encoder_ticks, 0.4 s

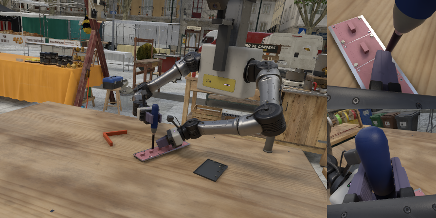R joints 45 34 -63 95 -35 23 -89, 550 -16 166, 27 96 2, 96 -27 -1, 32. L joints 66 31 -105 105 -6 -39 -95, 531 6 45, 67 -57 -48, -65 -76 0, 0. Torso joints 294. Base. Camera 1240 689 501, -69 -66 -28, -71 70 9
2565,2440,1327,3131,1650,2309,1031,32,2804,2399,854,3247,1981,1602,968,0,294,0,0,2048

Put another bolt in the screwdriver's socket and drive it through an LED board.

2562,2439,1327,3129,1647,2310,1025,0,2802,2398,852,3246,1983,1600,967,0,293,0,0,2048
